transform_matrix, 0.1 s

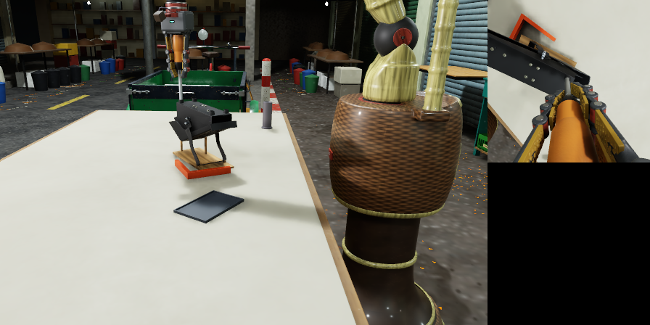R 697 15 272, -2 -2 -100, 91 -42 -1, 25. Base. Camera 454 1289 400, 3 -95 -31, -100 -3 1
matrix: 0.419 0.908 -0.017 0.697 0.908 -0.420 -0.015 0.015 -0.021 -0.009 -1.000 0.272; gripper: 0.025
base: 0.000 0.000 0.000

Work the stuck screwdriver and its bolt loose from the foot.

matrix: 0.420 0.907 -0.022 0.698 0.907 -0.420 -0.019 0.015 -0.027 -0.012 -1.000 0.270; gripper: 0.007
